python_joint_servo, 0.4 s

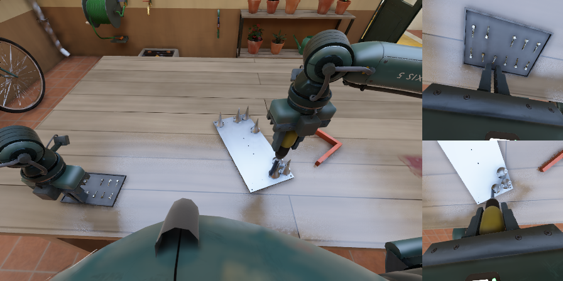R joints 95 59 -91 126 -86 91 66, 365 -220 159, 1 0 -100, 0 -100 0, 35. L joints 97 70 -120 120 -100 69 39, 363 309 27, 0 0 -100, -21 -98 0, 7. Torso joints 329. Base. Camera 107 -10 494, 66 -8 -75, -13 -99 0
right.servo_j([1.661, 1.037, -1.590, 2.191, -1.507, 1.592, 1.154])
right.gripper.move(0.035)
left.servo_j([1.690, 1.214, -2.094, 2.089, -1.743, 1.197, 0.684])
left.gripper.move(0.007)
torso.move(0.329)
base.move(0.000, 0.000, 0.000)

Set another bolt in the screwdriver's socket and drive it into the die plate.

right.servo_j([1.652, 1.038, -1.597, 2.193, -1.522, 1.587, 1.155])
right.gripper.move(0.001)
left.servo_j([1.690, 1.212, -2.093, 2.088, -1.742, 1.197, 0.684])
left.gripper.move(0.009)
